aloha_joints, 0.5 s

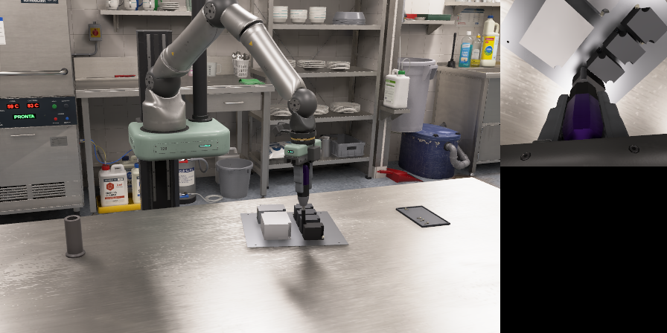R joints -23 47 6 88 -6 41 0, 571 280 151, 5 4 -100, -53 85 0, 31. Torso joints 583. Base. Camera 1755 -285 595, -90 31 -29, 32 95 2
[-0.404, 0.828, 0.111, 1.536, -0.105, 0.718, 0.007, 0.28, 0.583, 0.000, 0.000, 0.000]

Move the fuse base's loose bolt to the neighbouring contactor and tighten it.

[-0.416, 0.797, 0.116, 1.413, -0.098, 0.915, 0.008, 0.19, 0.583, 0.000, 0.000, 0.000]
